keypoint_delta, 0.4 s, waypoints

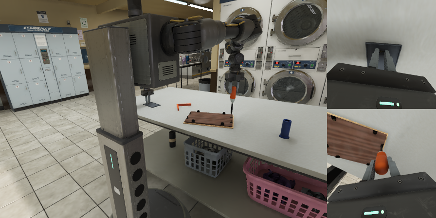R 452 287 1136, 0 100 1, 99 0 16, 34. L -172 473 1598, 0 100 -1, 85 0 52, 15. Base. Camera 492, -2 32 95, 100 5 0

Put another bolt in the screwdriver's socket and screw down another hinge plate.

R499499500511500501492499498 L501485502491500510508500491 B500500500
